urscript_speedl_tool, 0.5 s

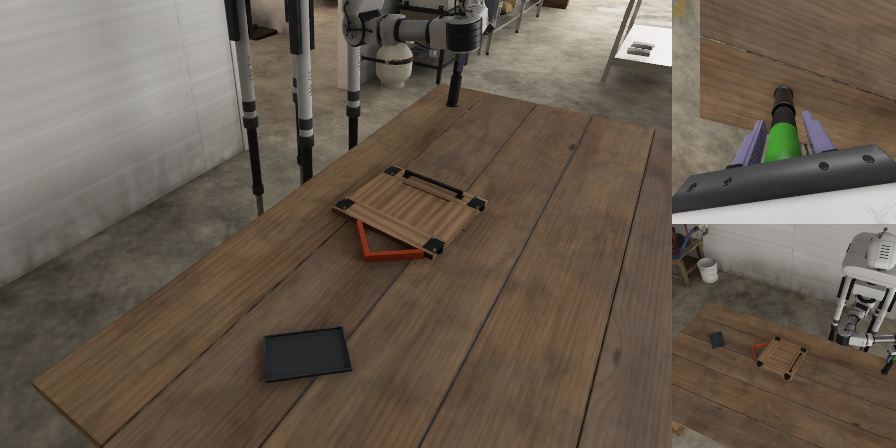R 442 524 1644, 0 100 0, -6 0 -100, 50. Base. Camera 672, 0 60 80, 100 0 0

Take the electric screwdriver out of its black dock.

speedl(in_tool([0.000, 0.000, 0.000, 0.00, 0.00, 0.00]), a=5)
rq_move(255)
set_base([0.000, 0.000, 0.000])
